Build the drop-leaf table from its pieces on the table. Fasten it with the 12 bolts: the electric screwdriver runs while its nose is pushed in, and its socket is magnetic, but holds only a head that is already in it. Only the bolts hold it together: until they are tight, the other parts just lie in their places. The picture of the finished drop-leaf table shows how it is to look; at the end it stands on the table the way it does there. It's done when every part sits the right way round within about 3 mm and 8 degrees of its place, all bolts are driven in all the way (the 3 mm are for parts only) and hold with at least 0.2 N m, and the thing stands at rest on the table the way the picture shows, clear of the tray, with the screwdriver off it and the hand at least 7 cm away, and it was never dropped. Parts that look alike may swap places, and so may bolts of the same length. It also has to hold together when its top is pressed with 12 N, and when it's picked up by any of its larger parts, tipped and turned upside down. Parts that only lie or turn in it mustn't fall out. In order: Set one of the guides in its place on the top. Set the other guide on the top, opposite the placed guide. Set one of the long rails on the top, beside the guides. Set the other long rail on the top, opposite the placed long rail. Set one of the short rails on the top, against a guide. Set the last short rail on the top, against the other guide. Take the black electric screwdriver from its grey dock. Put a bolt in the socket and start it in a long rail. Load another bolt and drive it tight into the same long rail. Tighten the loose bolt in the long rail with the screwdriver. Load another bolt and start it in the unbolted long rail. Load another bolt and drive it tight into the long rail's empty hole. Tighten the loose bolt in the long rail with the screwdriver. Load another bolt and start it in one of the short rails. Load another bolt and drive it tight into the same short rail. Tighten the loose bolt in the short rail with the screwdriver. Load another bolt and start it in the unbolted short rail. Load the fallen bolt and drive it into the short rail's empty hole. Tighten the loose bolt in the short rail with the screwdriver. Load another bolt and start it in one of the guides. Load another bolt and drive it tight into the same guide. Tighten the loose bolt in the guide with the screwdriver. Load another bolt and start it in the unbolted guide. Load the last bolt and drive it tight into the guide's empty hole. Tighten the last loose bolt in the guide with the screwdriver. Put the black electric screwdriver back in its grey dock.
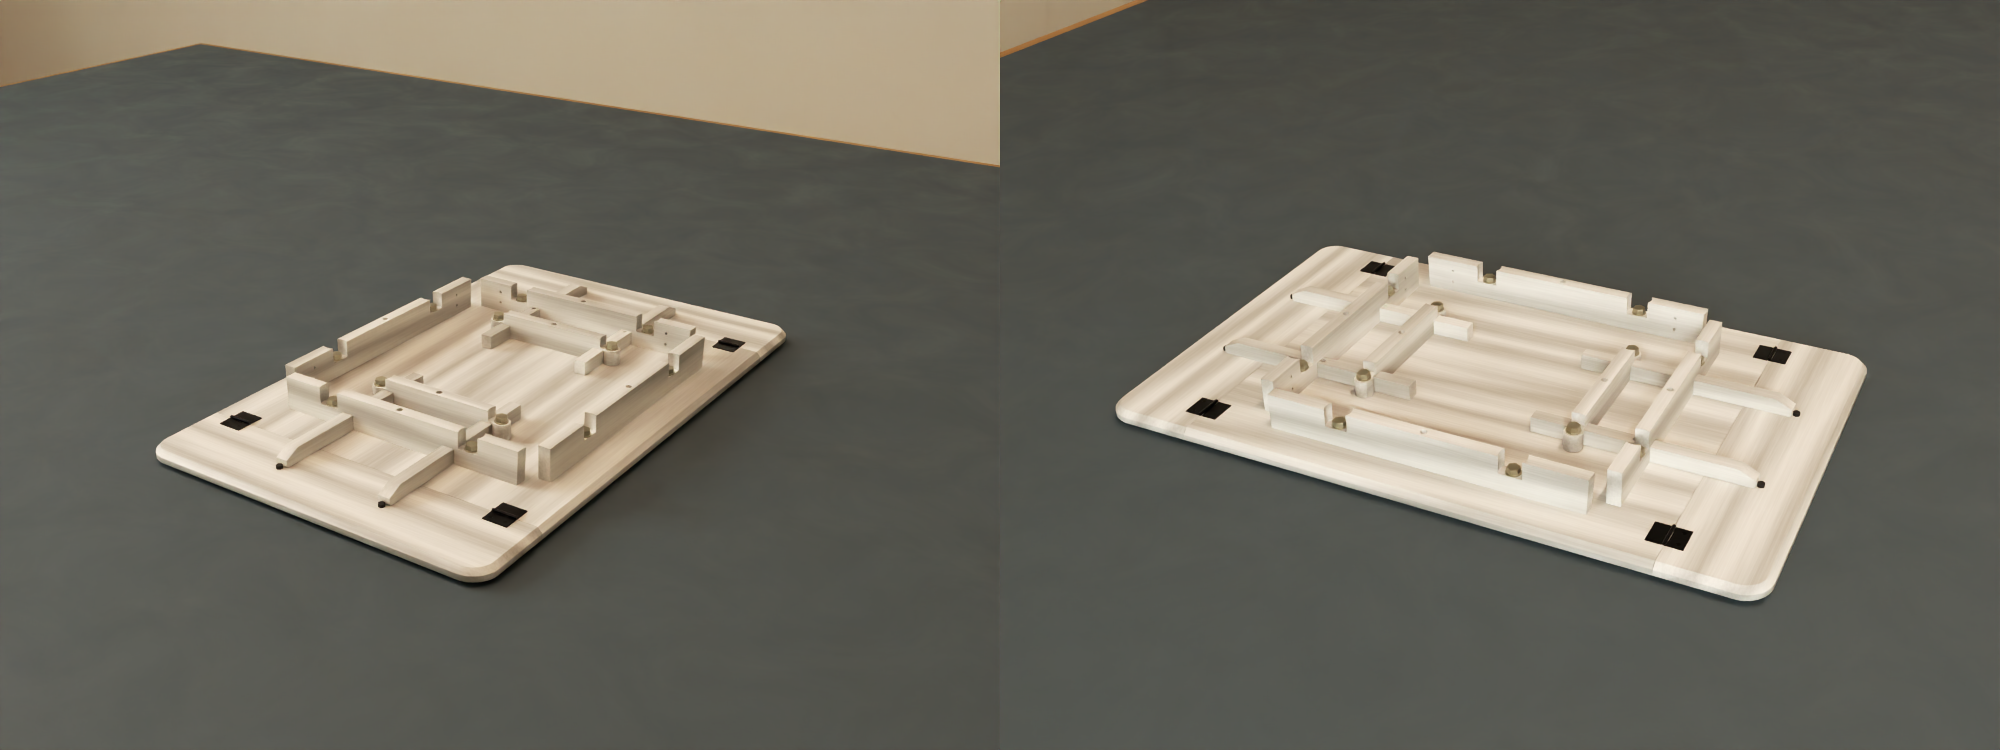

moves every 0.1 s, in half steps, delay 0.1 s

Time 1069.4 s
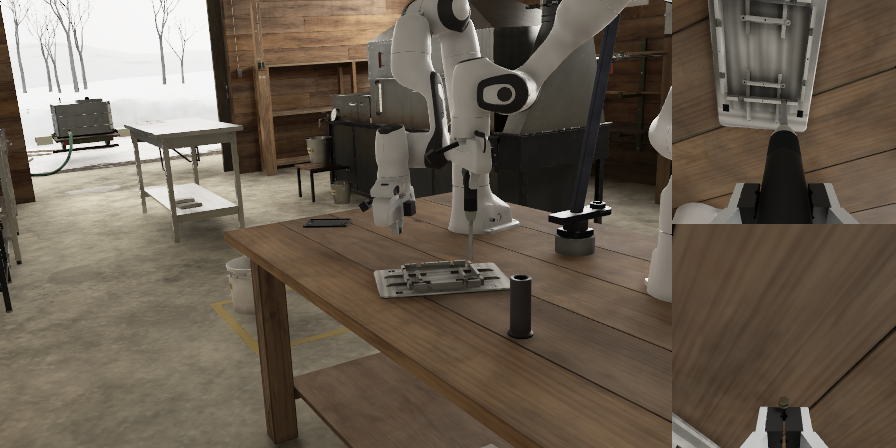C514 R537618678503600500554498584002e576472725 L578578629498600499489501599032e673469584

R488480498488578491500
R490484498487578489500
R491486497486578486500
R492488499485578484500 L499494502
R492488497482576480500 L497490503
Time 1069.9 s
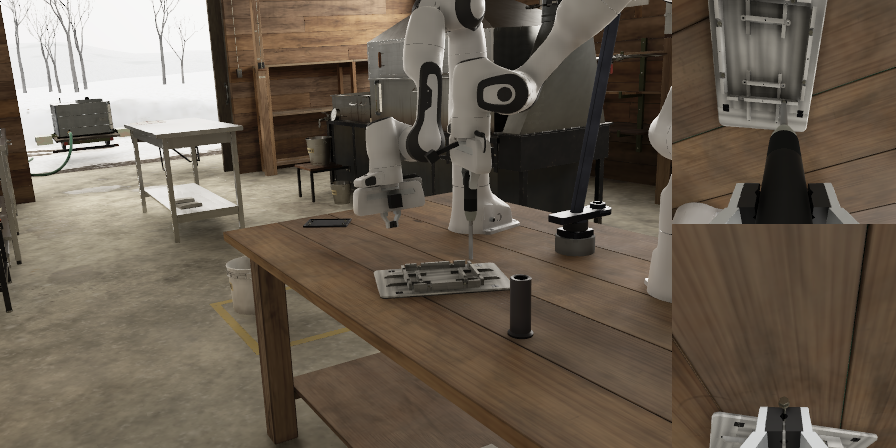C514 R534613678507599485596497526002e584471722 L578578629498600499489501599032e673469584

R494490498480574478500 L488482510
R494490498482574474500 L475476521
R494492498481572470500 L462470535
R494492498481572465500 L448466547
R496494499478570462500 L439464554
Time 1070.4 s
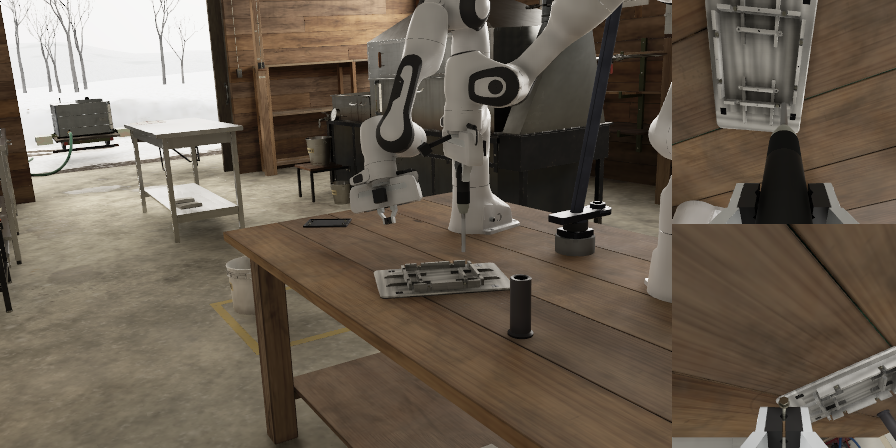C514 R533610677510592462588474460002e586470721 L573574633498600499489501599032e669469584

R496494499477568458500 L434462557
R496496499479566454500 L432462556
R496496499478564449500 L432462556
R498496499477560447500 L434464559
R500496500478558445500 L434464559
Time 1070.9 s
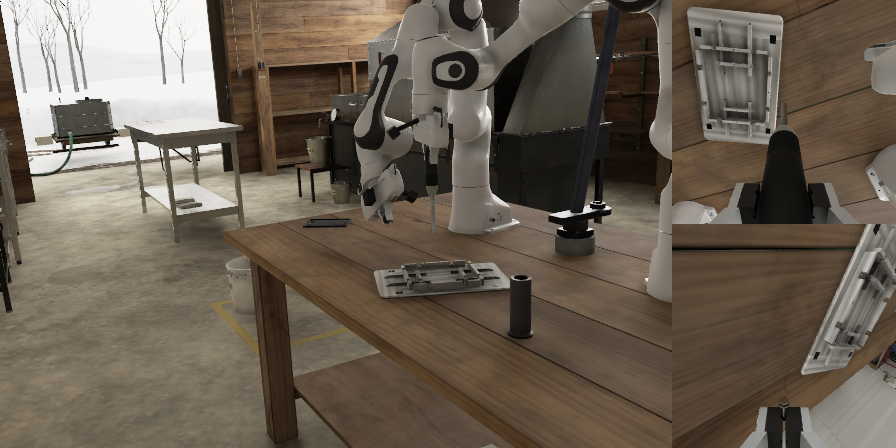C514 R532609676512578438530438428002e582471725 L556564648498600498489501599032e652474586

R500496500477554440500 L434464559
R500498500478550439500 L435466561
R500498500477546436500e446516548 L441472555
R500498500476542433500 L447480544
R500498500481528453500 L464488529
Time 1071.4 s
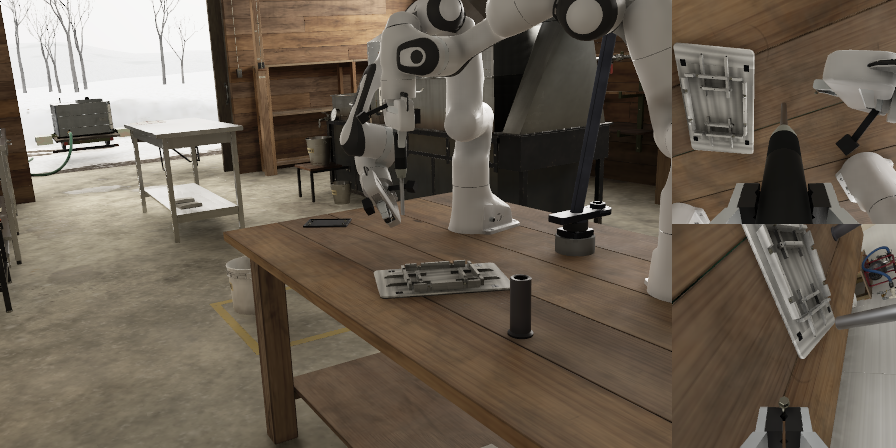C514 R532608676513555418456429445002e572473733 L539555663499600498489502599032e635484592

R499500502492510480500
hold
R500500500
hold
hold
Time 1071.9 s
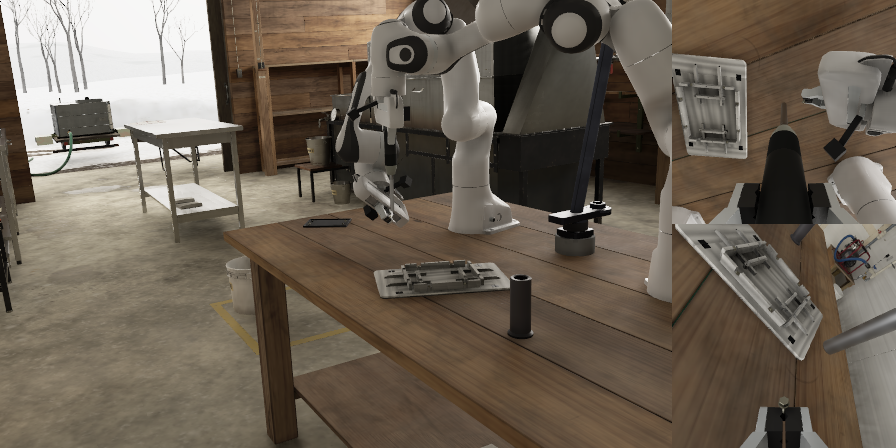C514 R532607676514546412436437457002e567475739 L534554667498600499489501599032e631488594

L500498500
hold
R500498500497504490500 L497500501
R500498500488518464500 L493506506
R500498500480528439500 L490510509
R500500500476528427500 L493512508
R501500498477522430500 L497506503
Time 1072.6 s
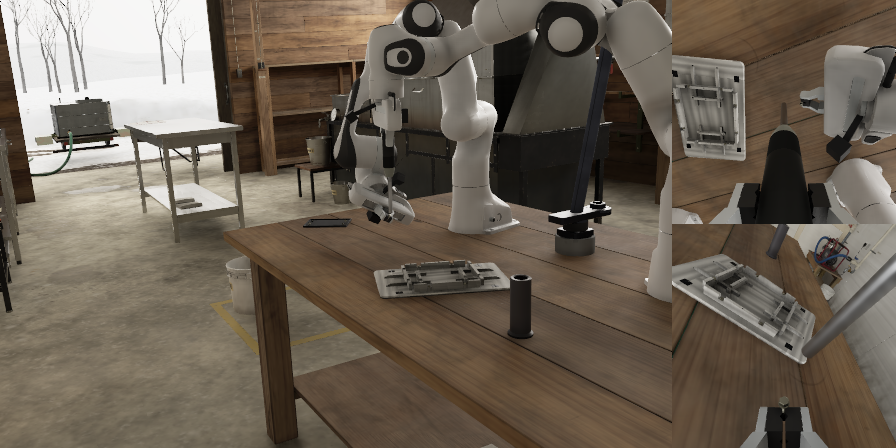C514 R532607676513533406414457473002e562478743 L533556668498600499489501599032e629490595

R502500488480516439500 L499504502
R504502478484510451500
R505504470488506468500
R504504467495504485500e477522511
R504502472498502495500
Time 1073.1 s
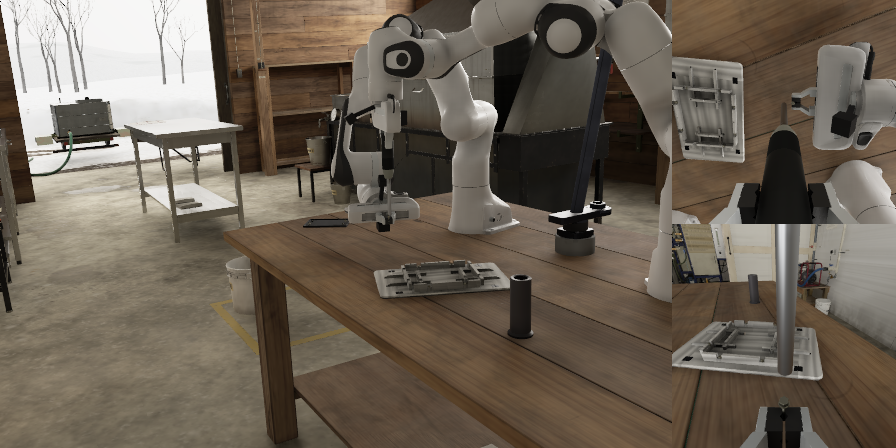C514 R532607671513513402401498487002e550488753 L532557668498600499489501599032e629490595

R502502482
R501500492
hold
hold
hold
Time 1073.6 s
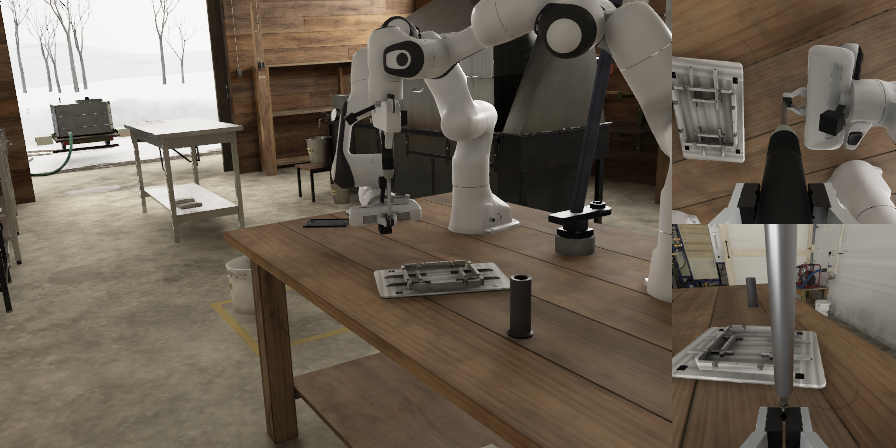C514 R533608667512512401401499487002e547490754 L532557668498600499489501599032e629490595

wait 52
L500504500
L500512500
L501510498
hold
hold
hold
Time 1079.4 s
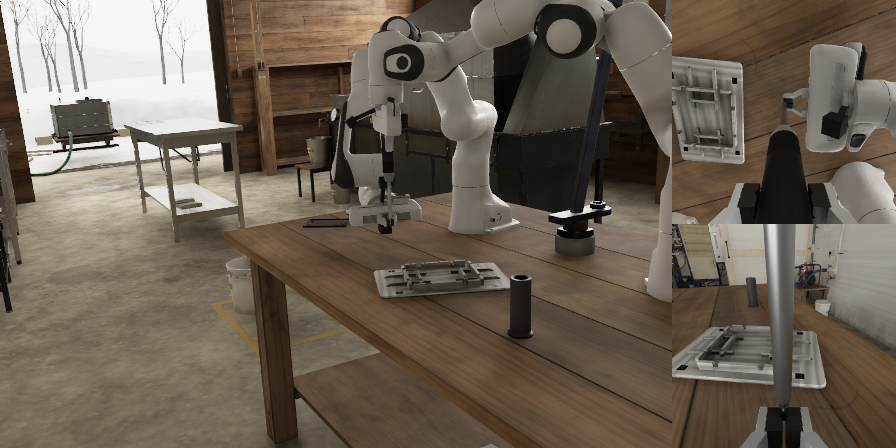C514 R533608667512512401401499487002e547490754 L533558668498600499489501599032e629490595

L500500500
hold
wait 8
L499496502
hold
hold
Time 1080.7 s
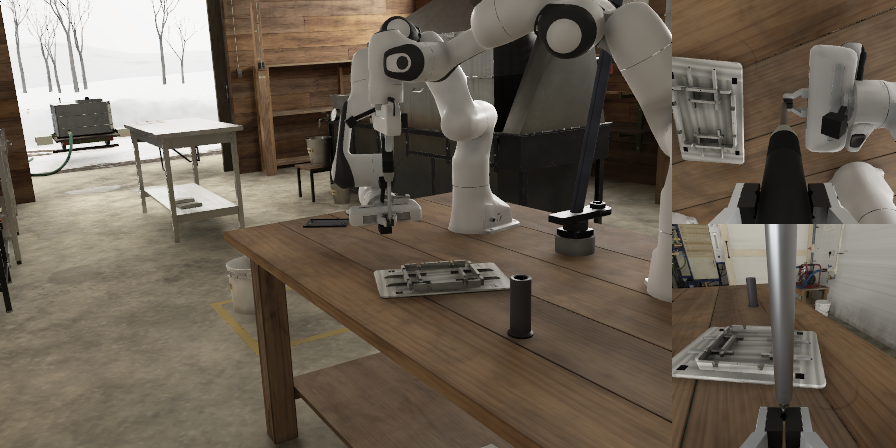C514 R533608667512512401401499487002e547490754 L532558668498600499489501599032e629491595

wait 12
L500502500
L500510500
L500516500
L500516500
L500518500
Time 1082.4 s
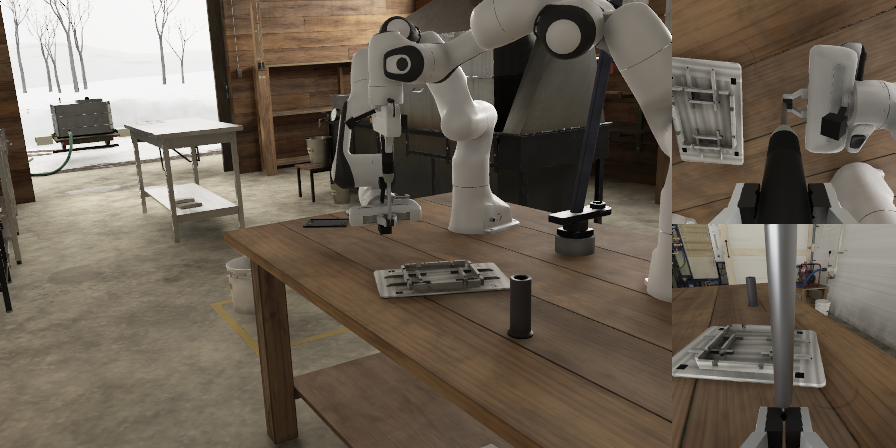C514 R533608668512512402401499487002e547490754 L532559668498600499489501599032e628491596

hold
hold
hold
L500502500
L501496498
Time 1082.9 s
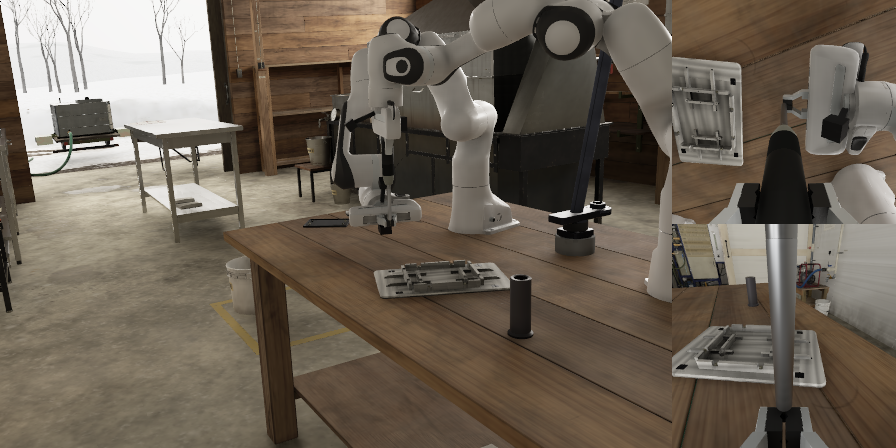C514 R533608668512512401401499488002e547490754 L532561668498600499489501599032e628491596

L501494498
hold
hold
hold
hold
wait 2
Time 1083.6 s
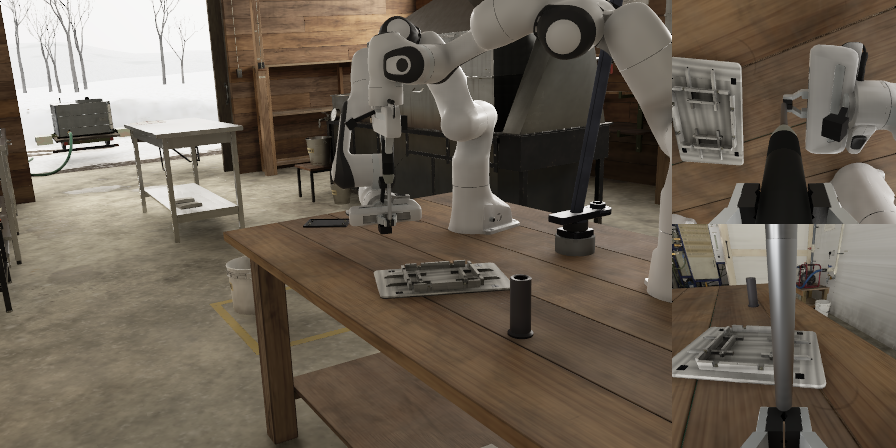C514 R533608667512512401401499487001e547490754 L532560668498600499489501599032e628491596

hold
hold
hold
hold
hold
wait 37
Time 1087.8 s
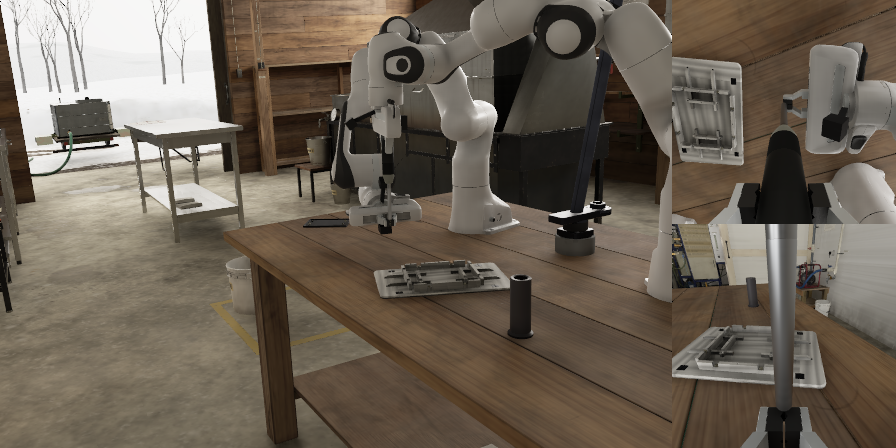C514 R533608667512512401401499487001e547490754 L532560668498600499489501599032e628491595

hold
hold
hold
hold
R500500500500500500514
R500500500500500500513
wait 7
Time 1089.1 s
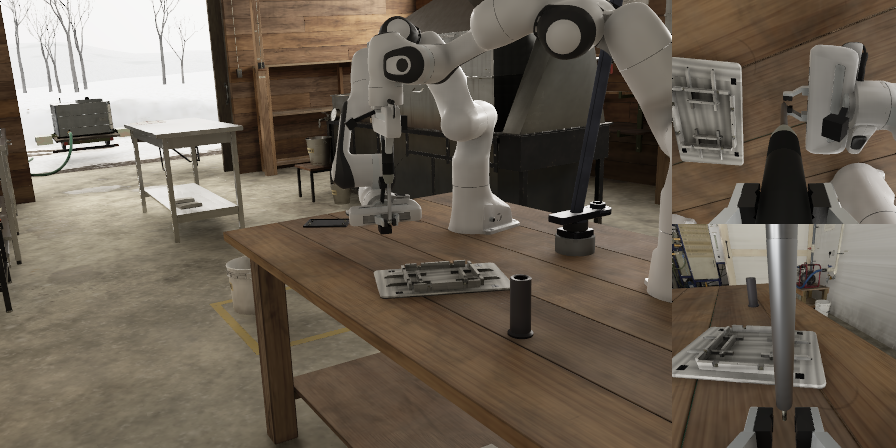C514 R533608667512512401401499487014e547490754 L532560668498600499489501599032e628491595

hold
L500496500
R499500502 L500492500
R498500506 L500486500
R496498516 L500480500
R494498528501500503500 L500474500
R490498543505500508500 L500474500
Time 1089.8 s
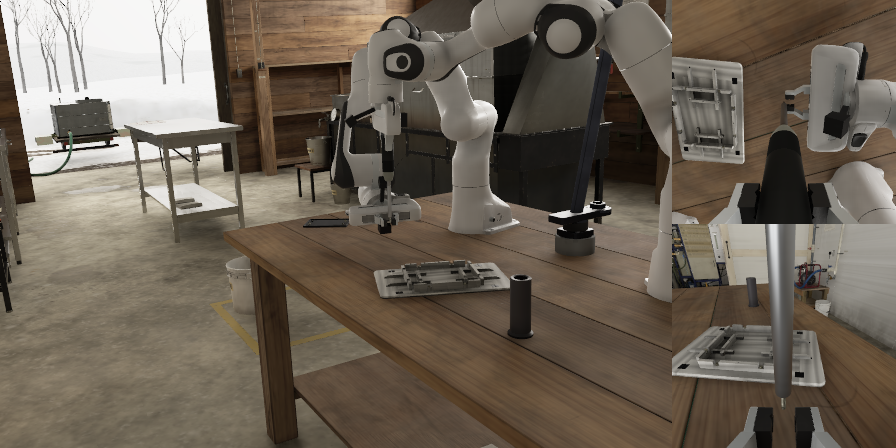C514 R532607669513512401401499487014e548490754 L532558668498600499489501599032e629490595

R484498556508498520503 L500478500
R474500565512494536500 L499488502
R464502574519488552495 L501494498
R455504581525484565500 L507500492
R449506586527478570500 L514502480
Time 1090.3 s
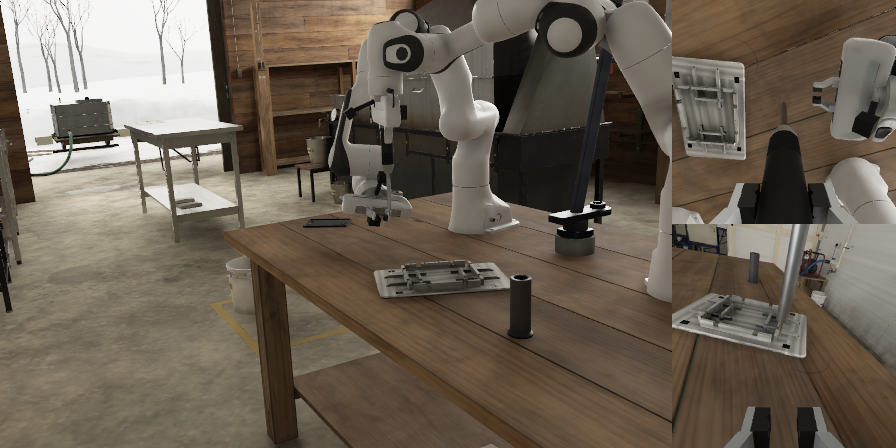C514 R527607684512524404405475482017e557483753 L532553668498600499489501599032e629490596

R447508587529474572500 L528508465
R447508587531470571500 L538512450
R446508589532466569500 L550516435
R448508589531462565500 L557518427
R446510589532458563500 L560520424
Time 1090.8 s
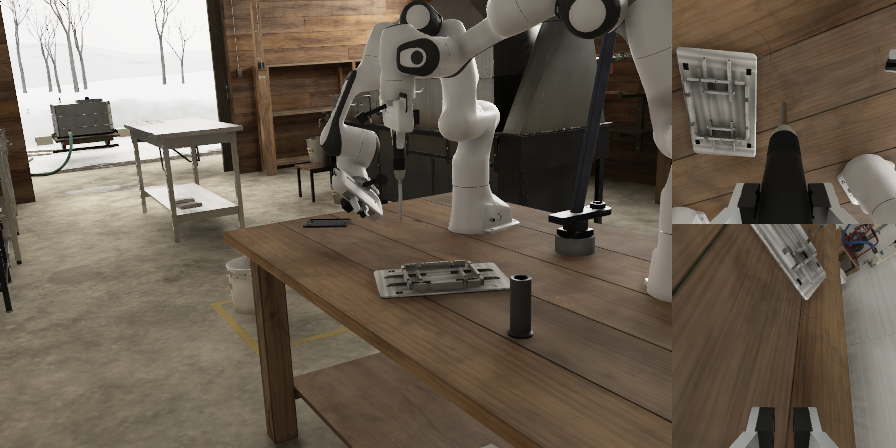C514 R513610708508555417447432450012e566477749 L541556657497600499489500599032e639481589

R447510587535454560500 L558518423
R447510587536450558500e503500510 L558518423
R446510589536448554500 L558518423
R446512589537446550500 L558520423
R448512588538442546500 L558518423
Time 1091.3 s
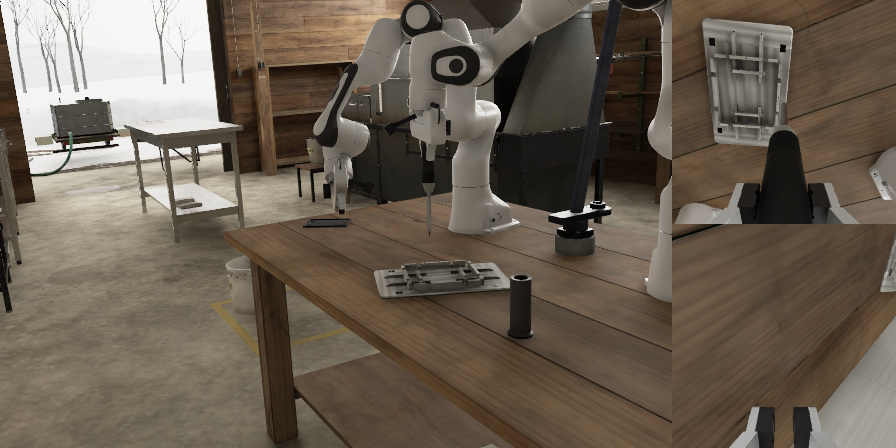C514 R499612732502580440514440421012e567477751 L557562637497600500489500599032e658472584

R448514588540440541500 L559518422
R446512589540438536500 L558518423
R447512587541436532500 L557520425
R446512589543434529500 L552522434
R447514587542434524500 L541526447
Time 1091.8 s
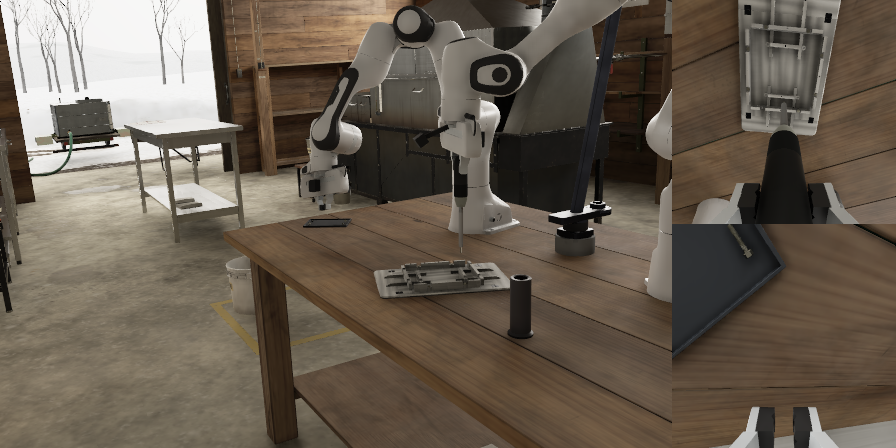C514 R485615756496595470573483434012e562480755 L572568617497600500489500599032e677468582

R449516581540438519500 L528530464
R458522568535448515500 L516532480
R467530550528462510500 L507528492498502499500
R481536529518476504500 L503522499
R491534514509488503500 L500512500
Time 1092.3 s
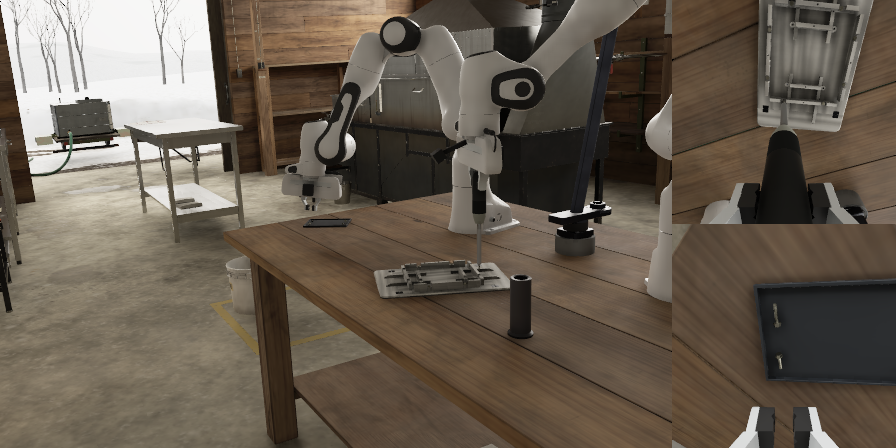C514 R473620776488599498597511479012e554486758 L579576608498600499490501599032e681468582

R496526505
R500518500
hold
hold
hold
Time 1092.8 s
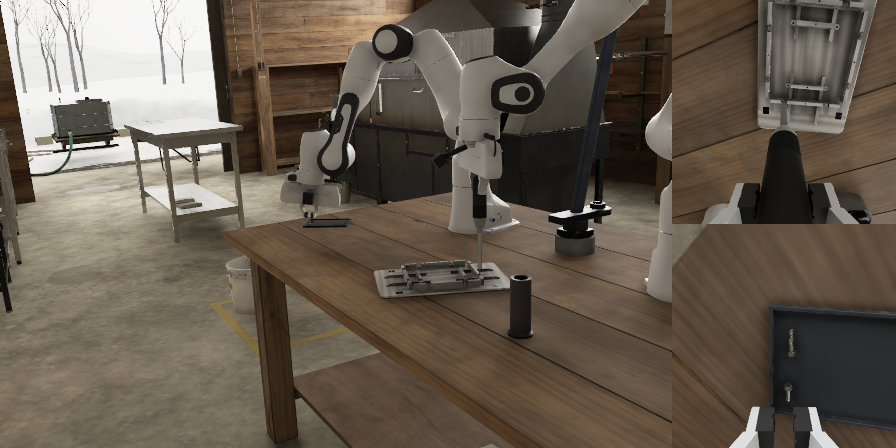C514 R472626777487599502598513485012e549490759 L579578608498600499490501599032e680468582

R500500500
hold
hold
hold
hold
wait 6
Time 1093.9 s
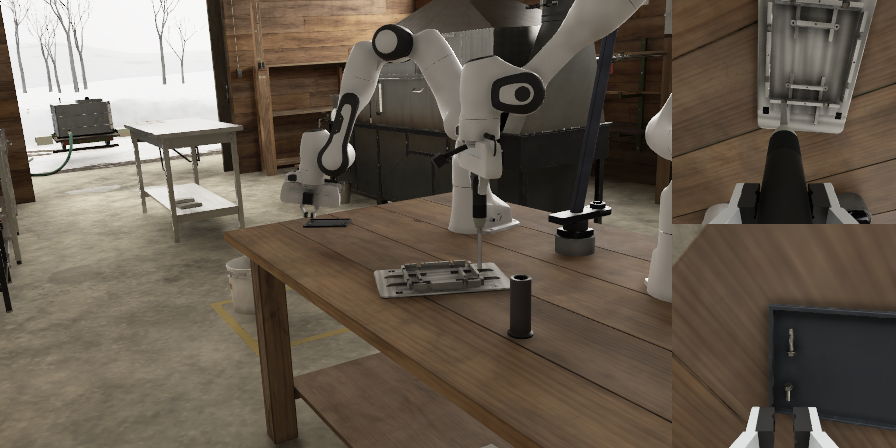C514 R472626777487599502598513485012e549490759 L579578608498600499490501599032e680468582

hold
hold
hold
hold
hold
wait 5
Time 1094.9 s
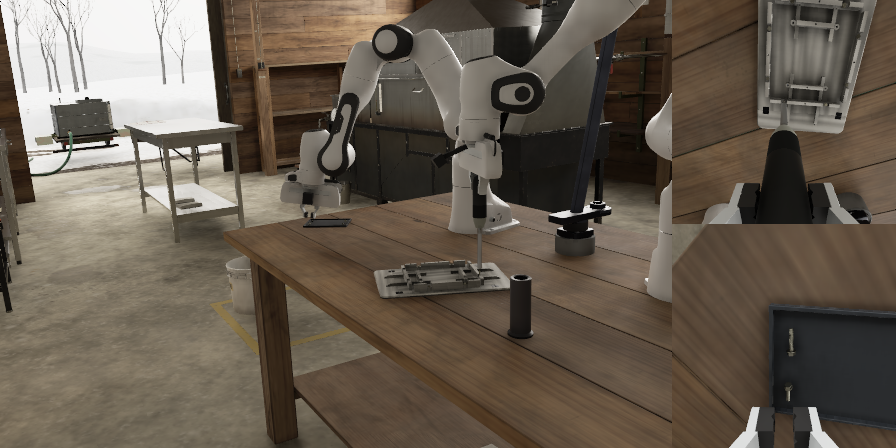C514 R472626777487599502598513485012e549490759 L579578608498600499490501599032e680468582

hold
hold
hold
hold
hold
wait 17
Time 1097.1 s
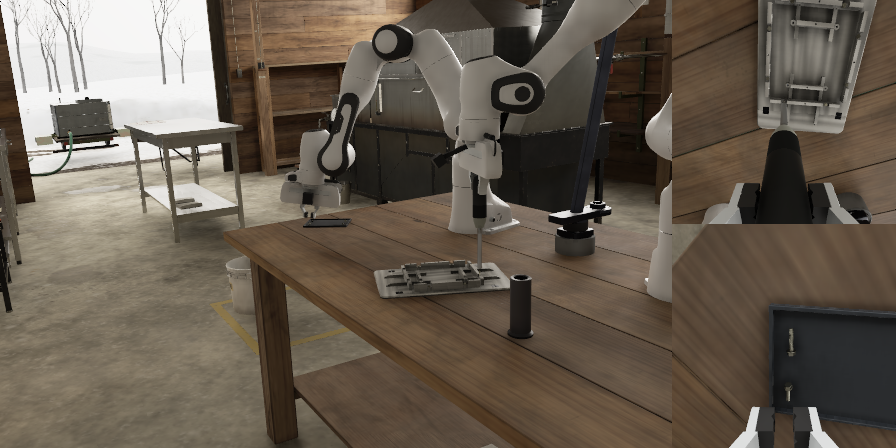C514 R472626777487599502598513485012e549490759 L579578608498600499490501599032e680468582

hold
hold
hold
hold
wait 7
L500502500
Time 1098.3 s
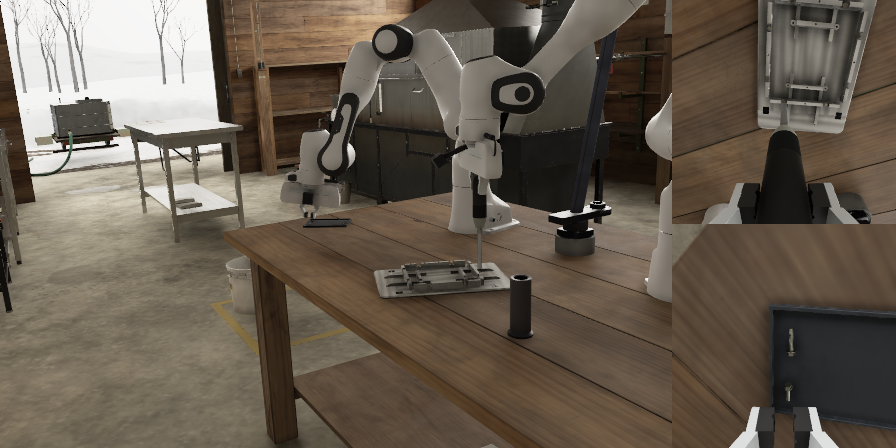C514 R472626777487599502598513485012e549490759 L579578608498600499490501599032e680468582

L500506500
L500508500
hold
hold
hold
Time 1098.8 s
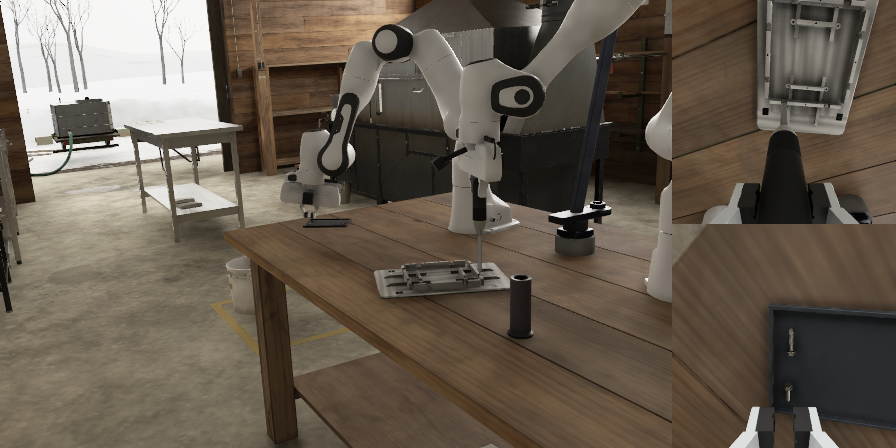C514 R472626777487599502598513485012e549490759 L579579608498600499490501599032e679468582

hold
hold
hold
hold
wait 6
L500502500
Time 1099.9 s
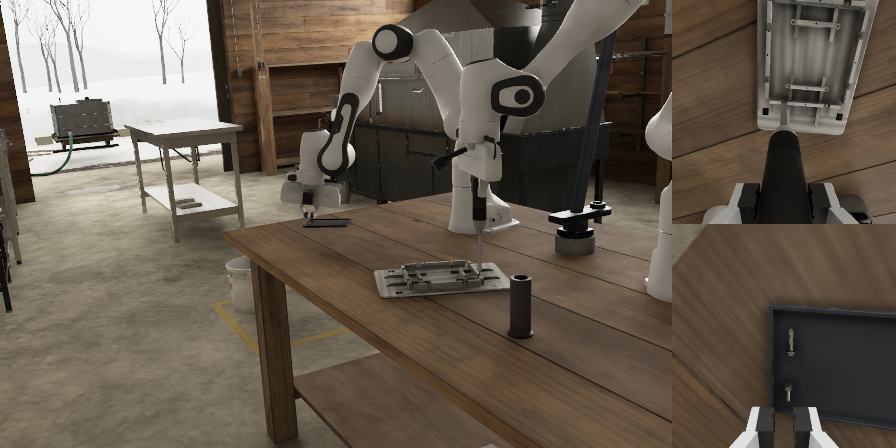C514 R472626777487599502598513485012e549490759 L579579608498600499490501599032e679468582

L500506500
L500506500
L497504501
L497504501
L498506499
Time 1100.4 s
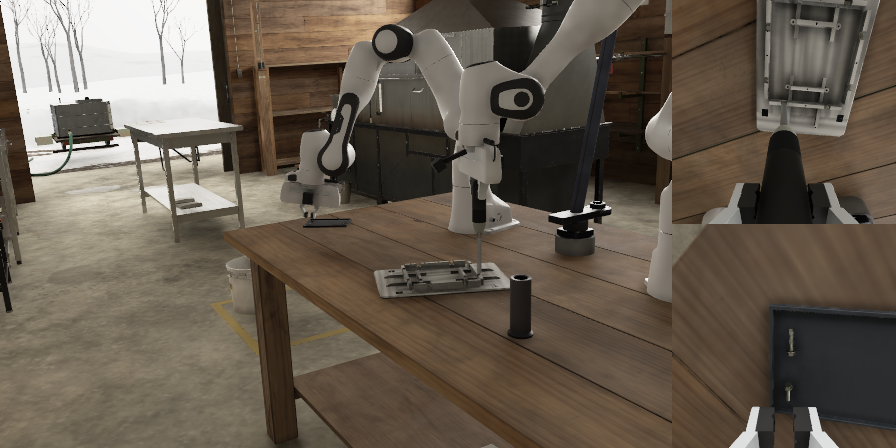C514 R472626777487599502598513485012e549490759 L579581608498600499490501599032e678468582

L500506500
L500504500
L500502500
L499502497
L501502498
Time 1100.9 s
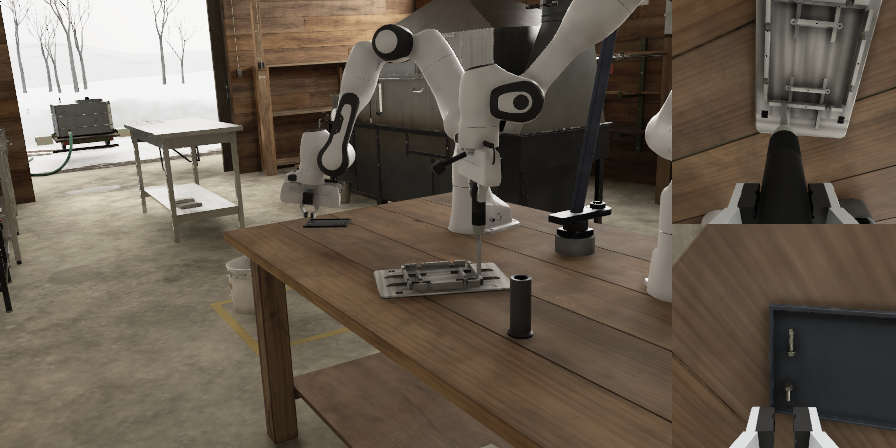C514 R472626777487599502598513485012e549490759 L579582608498600499490501599032e677468582

hold
hold
hold
L500502500
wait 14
L500498500
L502496501
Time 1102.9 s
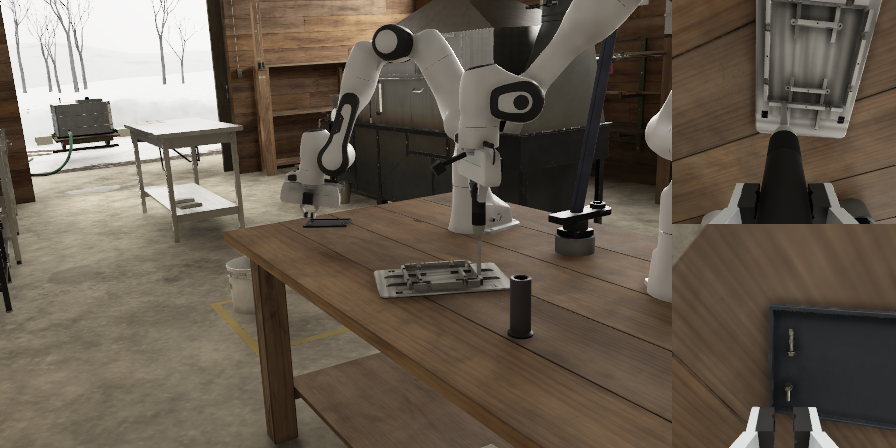C514 R472626777487599502598513485012e549490759 L579582608498600499490501599032e677468582

hold
hold
hold
L498500499
L500502500
L500502500
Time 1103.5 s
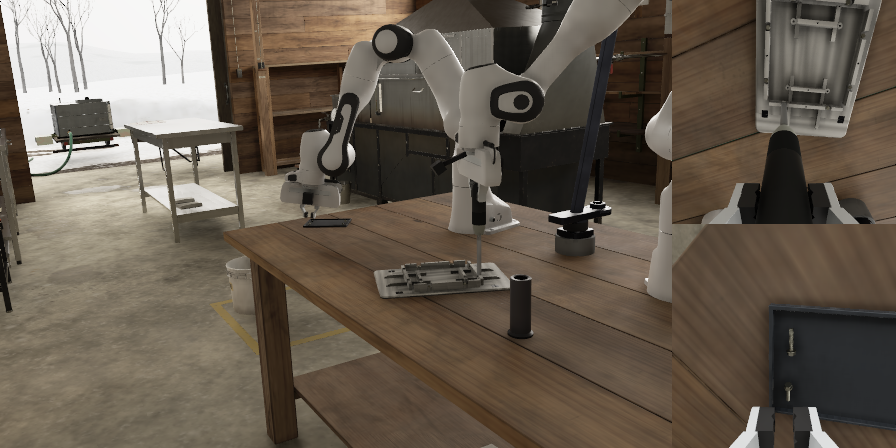C514 R472626777487599502598513485012e549490759 L579582608498600499490501599032e677468582

hold
hold
hold
hold
hold
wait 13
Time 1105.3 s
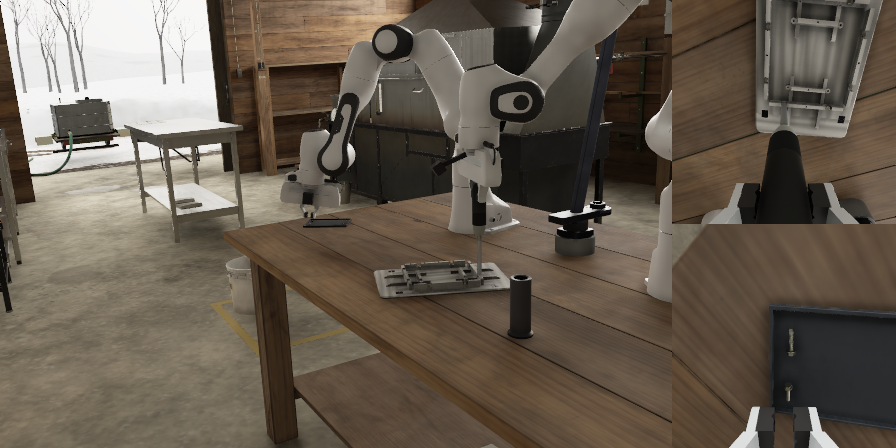C514 R472626777487599502598513485012e549490759 L579582608498600499490501599032e677468582

hold
hold
hold
hold
hold
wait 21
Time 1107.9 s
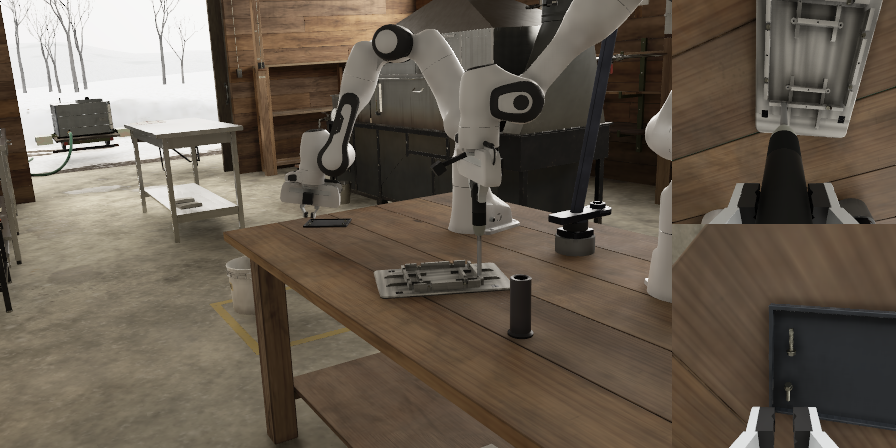C514 R472626777487599502598513485012e549490759 L579582608498600499490501599032e677468582

hold
hold
hold
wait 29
R500506500 L500504500
R500510500 L500506500
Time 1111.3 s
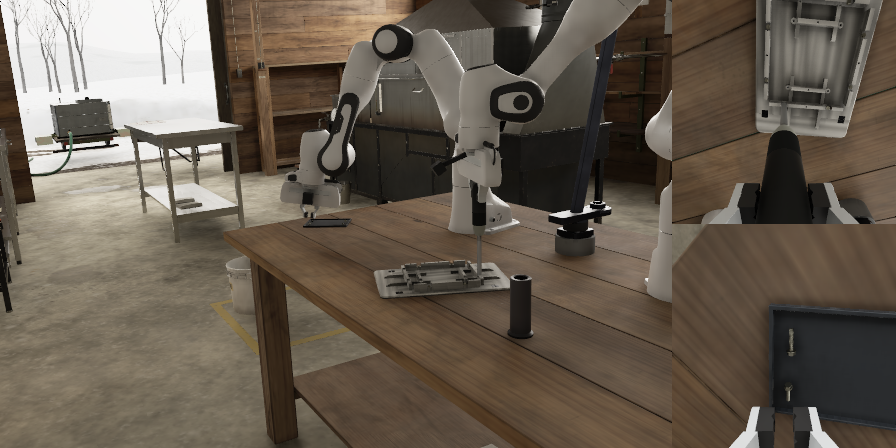C514 R472626777487599502598513485012e549490759 L579582608498600499490501599032e677468582

R500516500501502498500 L500508500
R500514500 L500508500
R501514498 L500508500
R500510500
R498510499
